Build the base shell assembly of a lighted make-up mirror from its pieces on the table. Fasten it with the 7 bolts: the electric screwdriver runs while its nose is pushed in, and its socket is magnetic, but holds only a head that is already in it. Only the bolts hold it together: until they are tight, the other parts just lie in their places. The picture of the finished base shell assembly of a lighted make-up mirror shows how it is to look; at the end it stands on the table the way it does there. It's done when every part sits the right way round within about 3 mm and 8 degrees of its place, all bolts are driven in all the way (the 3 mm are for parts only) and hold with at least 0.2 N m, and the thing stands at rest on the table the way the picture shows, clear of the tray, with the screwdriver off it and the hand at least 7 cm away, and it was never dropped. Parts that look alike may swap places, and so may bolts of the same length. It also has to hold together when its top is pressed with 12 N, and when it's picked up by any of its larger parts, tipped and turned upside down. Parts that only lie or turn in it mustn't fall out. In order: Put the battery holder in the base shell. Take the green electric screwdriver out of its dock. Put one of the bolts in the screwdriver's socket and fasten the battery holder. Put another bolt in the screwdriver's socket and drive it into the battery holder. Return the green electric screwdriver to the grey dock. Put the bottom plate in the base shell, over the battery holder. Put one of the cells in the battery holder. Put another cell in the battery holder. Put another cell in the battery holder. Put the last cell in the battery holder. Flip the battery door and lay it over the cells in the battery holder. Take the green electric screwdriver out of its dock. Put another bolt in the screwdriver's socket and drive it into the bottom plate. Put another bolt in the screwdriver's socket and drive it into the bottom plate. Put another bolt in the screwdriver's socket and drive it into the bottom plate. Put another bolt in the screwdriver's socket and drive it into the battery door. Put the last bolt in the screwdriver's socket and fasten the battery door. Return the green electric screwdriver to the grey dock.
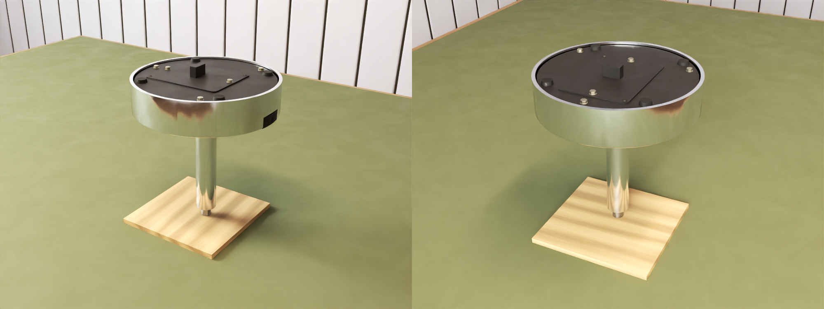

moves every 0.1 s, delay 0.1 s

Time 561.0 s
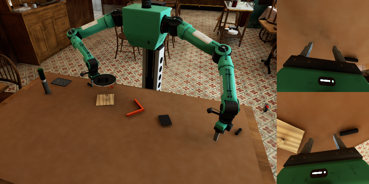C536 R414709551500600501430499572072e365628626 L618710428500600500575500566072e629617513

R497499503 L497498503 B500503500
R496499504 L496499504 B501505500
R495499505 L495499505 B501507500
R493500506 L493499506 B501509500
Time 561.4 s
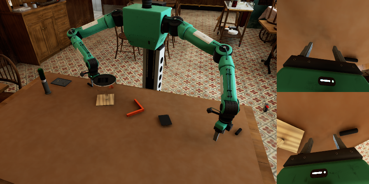C536 R414709552500600501430499572072e365628626 L618709428500600500575500566072e631616512

R491500508 L490499508 B501510500
R490499509 L490499509 B502512500
R489499509 L489498509 B502514500
R488499509 L488498509 B502515500
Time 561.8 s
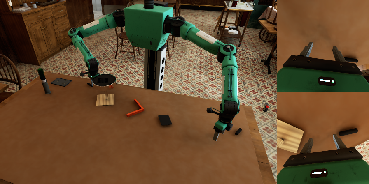C536 R414709552500600501430499572072e368626628 L618709428500600500575500566072e637615511

R488499510 L487499510 B502515500
R487499511 L487499511 B502516500
R487500511 L487498511 B502516500
R487500510 L487498511 B502516500
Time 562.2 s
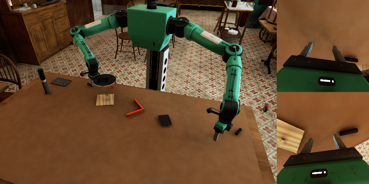C536 R414709552500600501430499571072e372625630 L618709428500600499575500566072e645614508

R487500510 L488499510 B502515500
R488499509 L488499509 B502515500
R489499509 L489499509 B502513500
R490500508 L490498509 B501512500
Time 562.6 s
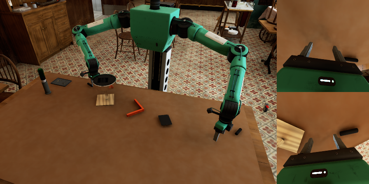C536 R414709552500600501430499572072e377623631 L618710428500600500575500566072e651614506

R491500507 L491498508 B501511500
R492499507 L492498506 B501509500
R494499505 L495499504 B501507500
R496500503 L495499504 B501505500
